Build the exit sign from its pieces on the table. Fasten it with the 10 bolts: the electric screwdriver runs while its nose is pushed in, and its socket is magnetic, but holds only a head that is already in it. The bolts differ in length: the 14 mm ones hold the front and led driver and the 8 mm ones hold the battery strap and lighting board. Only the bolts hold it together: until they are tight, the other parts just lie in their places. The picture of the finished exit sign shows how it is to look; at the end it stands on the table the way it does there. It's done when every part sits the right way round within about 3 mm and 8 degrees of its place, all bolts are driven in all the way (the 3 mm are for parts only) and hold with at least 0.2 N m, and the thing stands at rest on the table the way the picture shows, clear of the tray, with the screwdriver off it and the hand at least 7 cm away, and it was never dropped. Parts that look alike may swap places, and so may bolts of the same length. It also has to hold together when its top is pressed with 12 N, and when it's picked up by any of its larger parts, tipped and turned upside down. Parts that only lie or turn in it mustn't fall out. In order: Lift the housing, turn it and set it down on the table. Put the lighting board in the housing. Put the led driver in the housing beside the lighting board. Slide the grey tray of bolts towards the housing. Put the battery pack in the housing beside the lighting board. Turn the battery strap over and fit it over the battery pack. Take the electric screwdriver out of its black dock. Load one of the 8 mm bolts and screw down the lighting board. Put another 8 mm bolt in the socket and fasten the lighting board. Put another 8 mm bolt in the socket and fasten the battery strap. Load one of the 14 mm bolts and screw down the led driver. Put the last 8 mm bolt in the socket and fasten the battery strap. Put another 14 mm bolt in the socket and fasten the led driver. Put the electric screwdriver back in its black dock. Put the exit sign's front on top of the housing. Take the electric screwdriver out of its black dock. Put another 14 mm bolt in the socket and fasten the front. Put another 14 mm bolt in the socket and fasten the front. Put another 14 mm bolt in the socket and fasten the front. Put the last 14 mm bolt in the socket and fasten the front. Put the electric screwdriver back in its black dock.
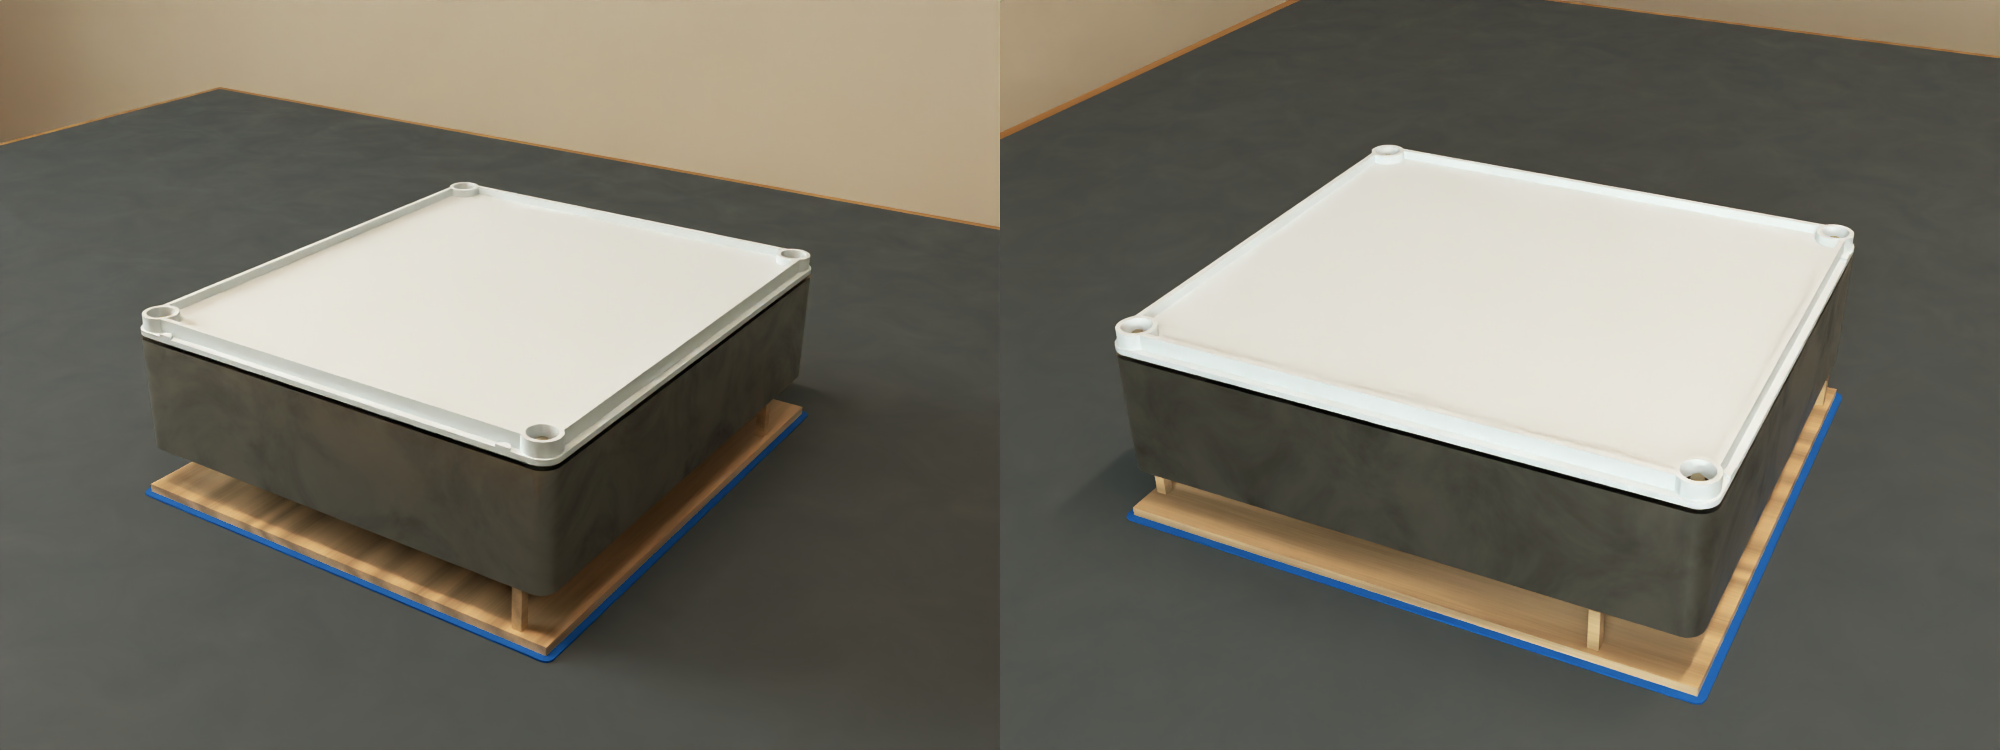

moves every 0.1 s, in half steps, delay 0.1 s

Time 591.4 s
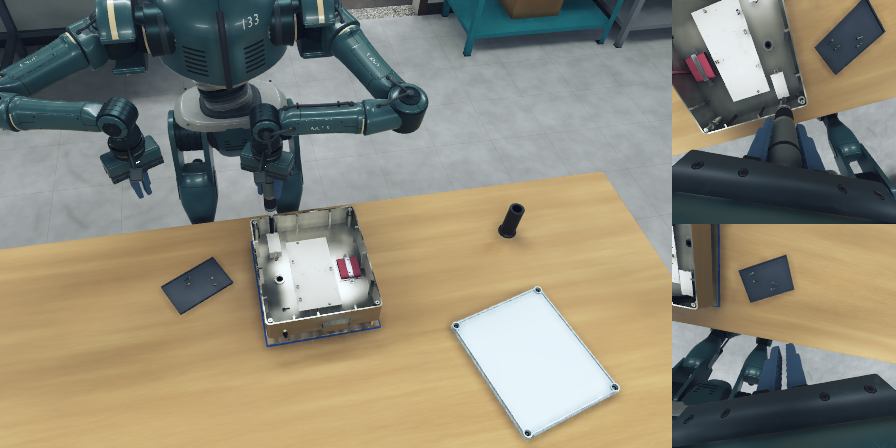C552 R403742457500600501419500441008e330693472 L471754469499600499405500531030e545700486

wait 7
L498500500
hold
L498502498
L498504498
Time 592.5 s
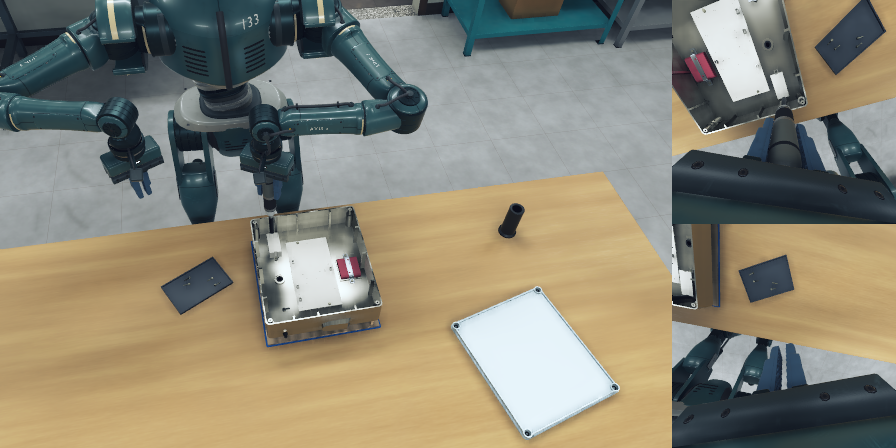C552 R403742457500600501419500441008e330693472 L470754469500600499405500531030e544701486

L498506500
L498506500498500500500
hold
hold
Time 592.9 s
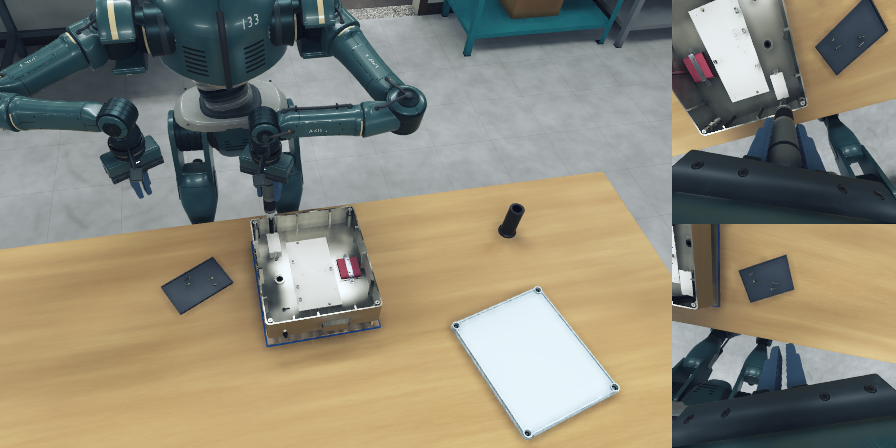C552 R403742457500600501419500441008e330693472 L470756469500600499405500531030e544701486

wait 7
L500502498
L500504498
L500506500
L500508500
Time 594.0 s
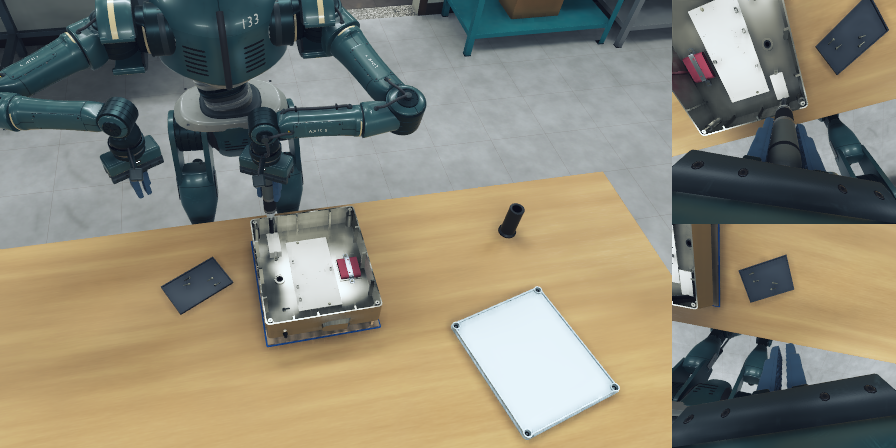C552 R403742457500600501419500441008e330693472 L470756469500600499405500531030e544701486

hold
L500506498
L500508498
hold
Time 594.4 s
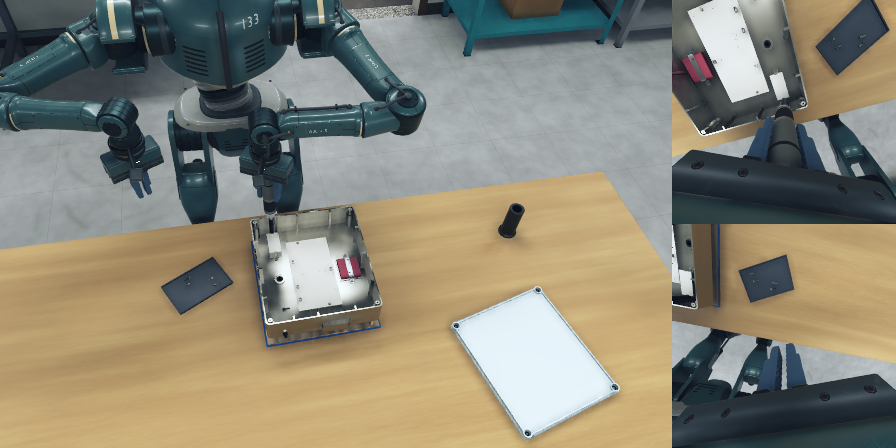C552 R403742457500600501419500441008e330693472 L470756469500600499405500531030e544702486

R500500500
hold
L498508500
hold
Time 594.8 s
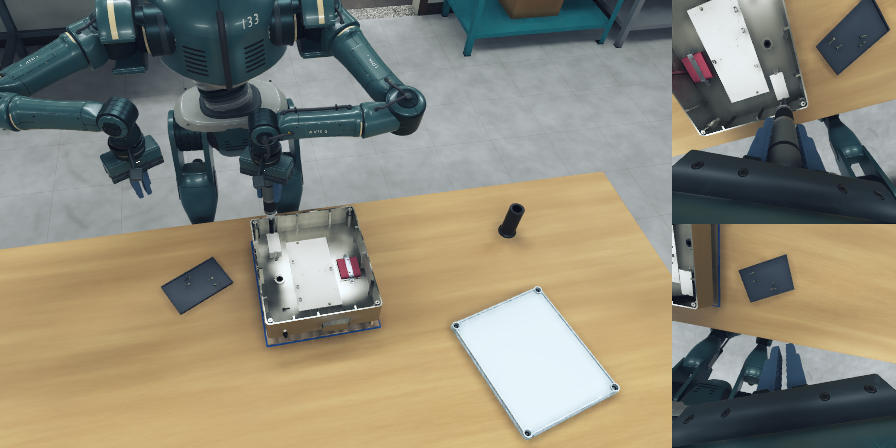C552 R403742457500600501419500441008e330693472 L470757469500600499405500531030e544702486

hold
L500508498
hold
hold
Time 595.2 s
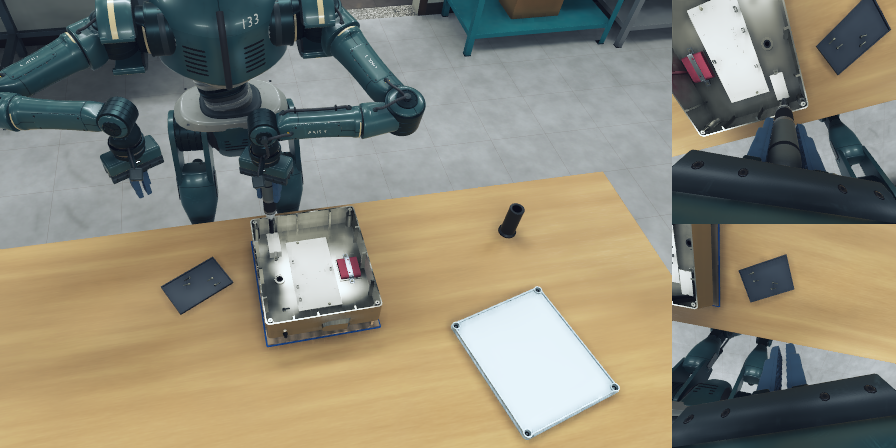C552 R403742457500600501419500441008e330693472 L470757469500600499405501531030e543702486

L500508500
hold
hold
L500508498
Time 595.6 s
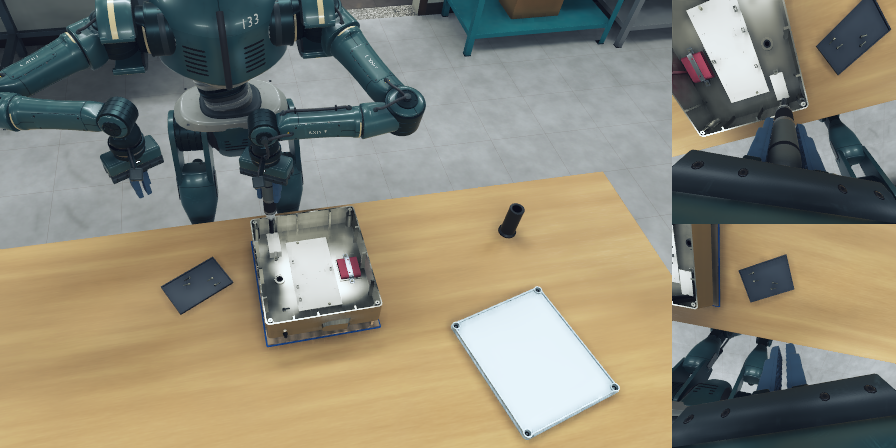C552 R403742457500600501419500441008e330693472 L470757469500600499405501531030e543702486

hold
hold
L500510500
hold
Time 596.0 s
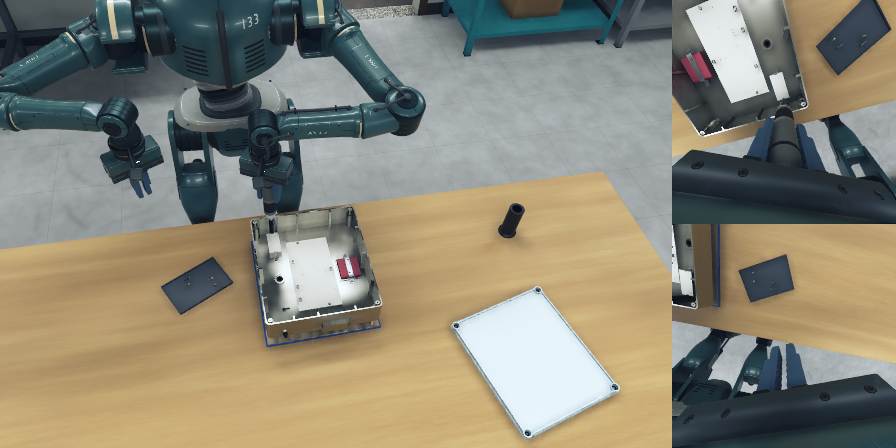C552 R403742457500600501419500441008e330693472 L470757469500600499405501531030e543702486

hold
hold
hold
hold
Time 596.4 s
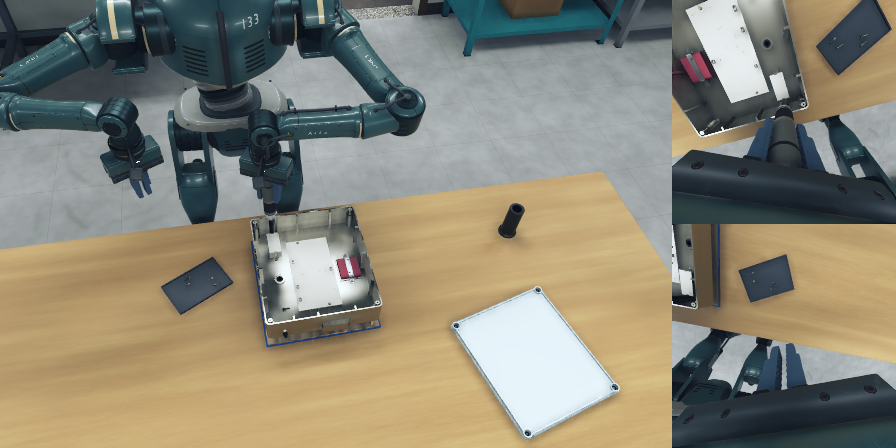C552 R403742457500600501419500441008e330693472 L470758469500600499405501531030e543702486

hold
hold
L500510498
hold
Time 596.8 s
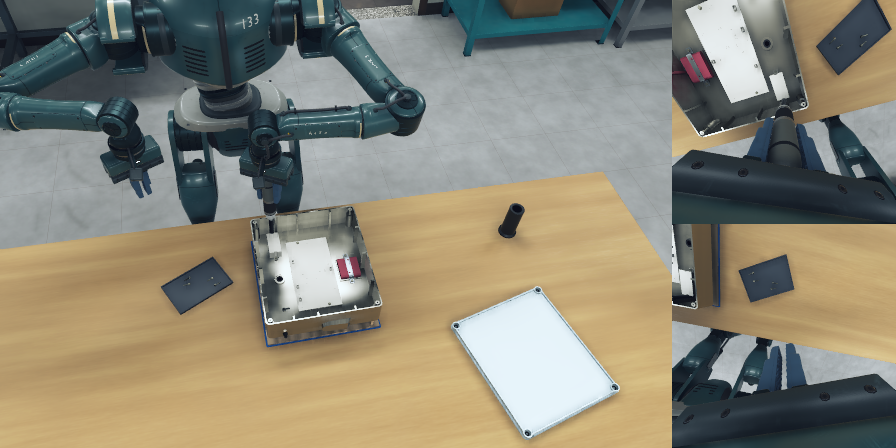C552 R403742457500600501419500441008e330693472 L470758469500600499405501531030e544702486

hold
hold
hold
hold
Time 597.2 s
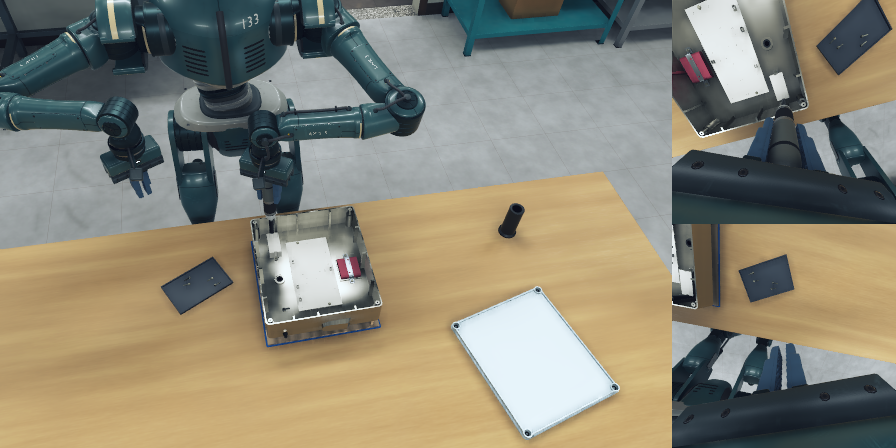C552 R403742457500600501419500441008e330693472 L470758469500600499405501531030e543702486

L500508500
L500510500
hold
hold
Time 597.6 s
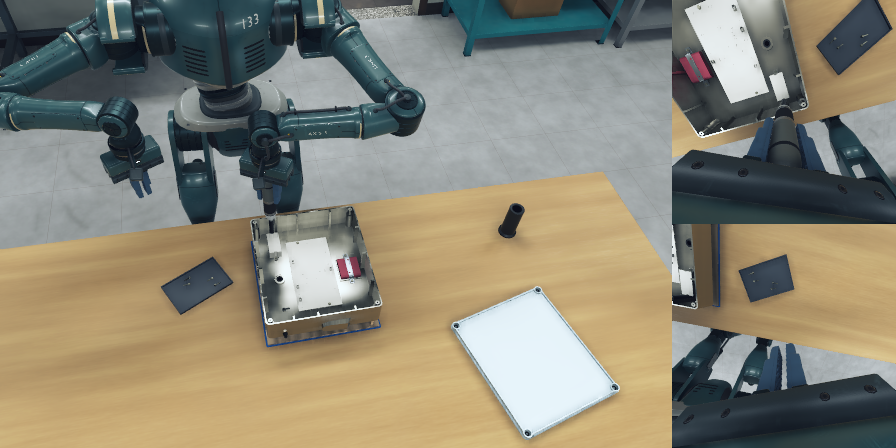C552 R403741457500600501419500441008e330693472 L470758469500600499405501531030e543703486

hold
hold
hold
hold
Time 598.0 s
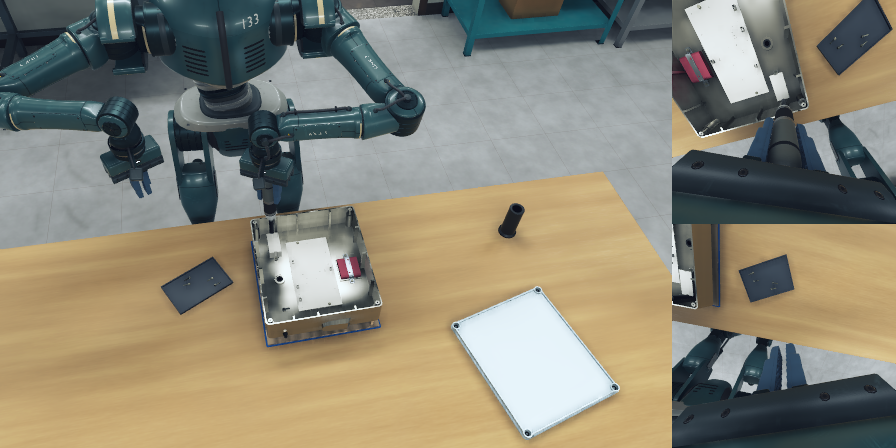C552 R403741457500600501419500441008e330693472 L470758469500600499405501531030e544703486

hold
hold
hold
hold
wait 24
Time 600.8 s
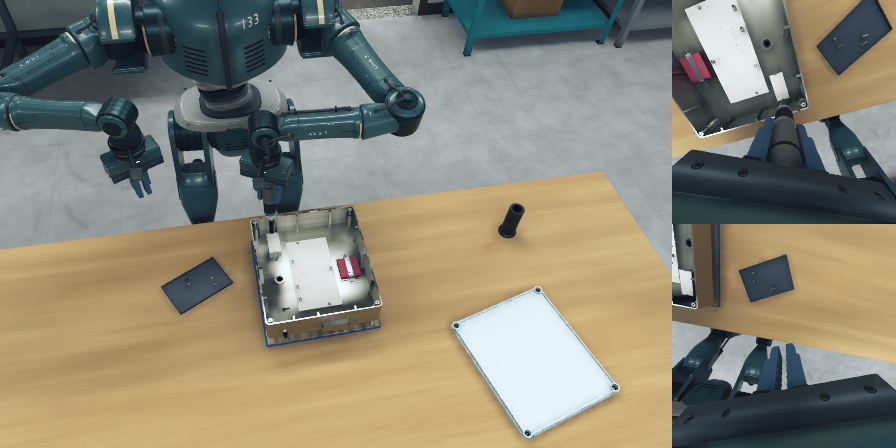C552 R403741457500600501419500441008e330693472 L470758469500600499405501531030e544703486

hold
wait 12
L500500500
L500486500
L502462498
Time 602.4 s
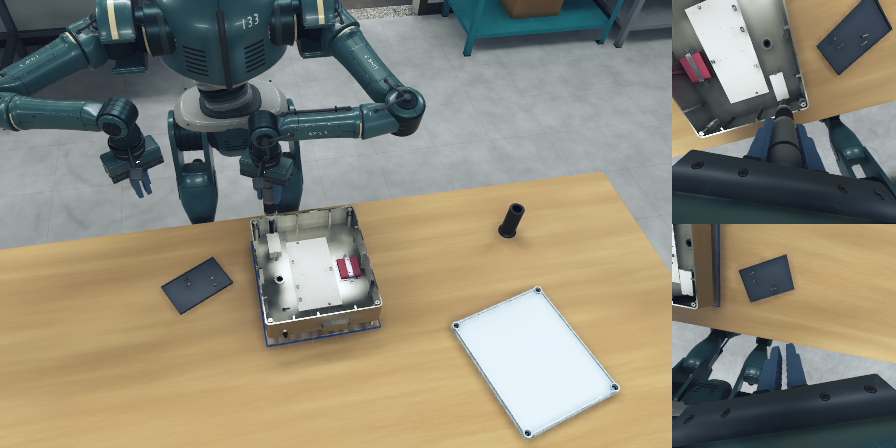C552 R403742457500600501419500441008e330693472 L470758469500600499405501531030e544702486

L502434498
L516422501
L537428508
L566448508
